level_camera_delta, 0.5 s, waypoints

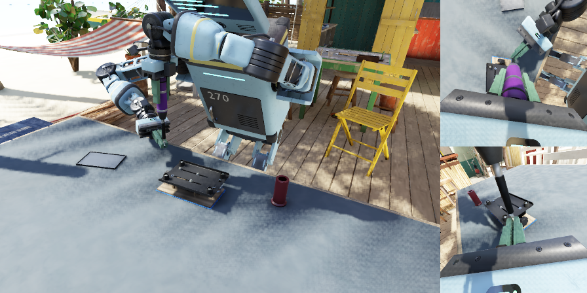R -175 460 869, 51 28 -82, -85 0 -53, 3. L -171 294 861, -4 100 2, 48 0 88, 33. Base. Camera 566, 2 47 88, 100 -4 0

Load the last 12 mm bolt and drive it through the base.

R500500500500500500497 L501508500500500500467 B500500500
